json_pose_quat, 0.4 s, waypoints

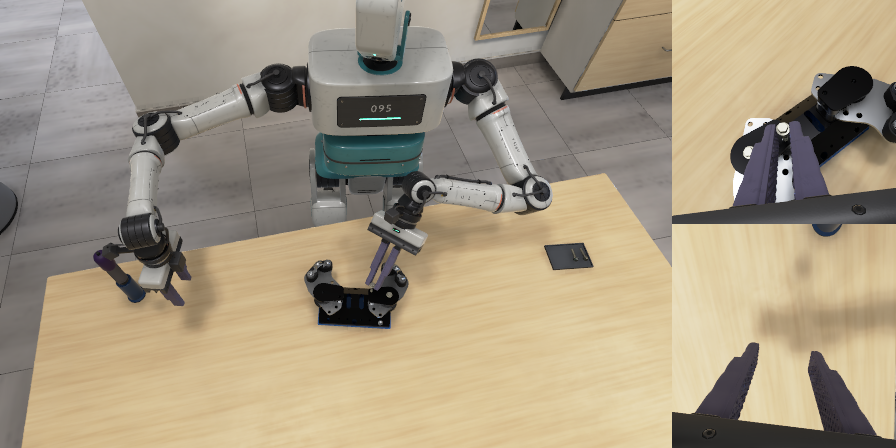R 471 -486 149, 0 0 -100, -99 10 0, 55. L 460 -24 124, 53 -38 -75, -57 -82 1, 13. Base. Camera 926 -127 1114, -54 1 -84, 4 100 -1
{"right": {"position": [0.471, -0.486, 0.149], "rotation": [0.001, -0.670, 0.742, -0.001], "gripper": 0.055}, "left": {"position": [0.460, -0.024, 0.124], "rotation": [0.110, 0.893, -0.281, 0.333], "gripper": 0.013}, "base": [0.000, 0.000, 0.000]}

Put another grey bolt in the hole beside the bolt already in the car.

{"right": {"position": [0.471, -0.487, 0.149]}, "left": {"position": [0.460, -0.023, 0.122], "rotation": [0.106, 0.894, -0.280, 0.335], "gripper": 0.000}}
